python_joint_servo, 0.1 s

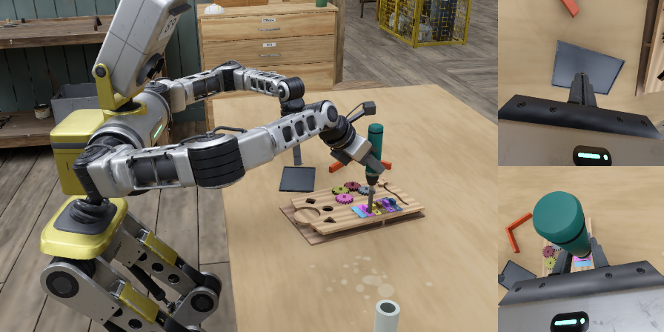R joints 108 27 -102 83 -97 48 -146, 623 -45 163, 62 36 -70, 50 -87 0, 33. L joints 89 55 -84 106 -88 86 51, 450 216 51, 9 -13 -99, -2 -99 13, 2. Torso joints 239. Base. Camera 447 -1137 691, -9 90 -43, 100 8 -4
right.servo_j([1.887, 0.476, -1.787, 1.457, -1.689, 0.837, -2.555])
right.gripper.move(0.033)
left.servo_j([1.554, 0.962, -1.470, 1.857, -1.542, 1.506, 0.886])
left.gripper.move(0.002)
torso.move(0.239)
base.move(0.000, 0.000, 0.000)

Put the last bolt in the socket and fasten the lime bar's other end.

right.servo_j([1.878, 0.477, -1.790, 1.460, -1.697, 0.829, -2.549])
right.gripper.move(0.001)
left.servo_j([1.545, 0.911, -1.451, 1.777, -1.538, 1.419, 0.730])
left.gripper.move(0.000)
torso.move(0.244)
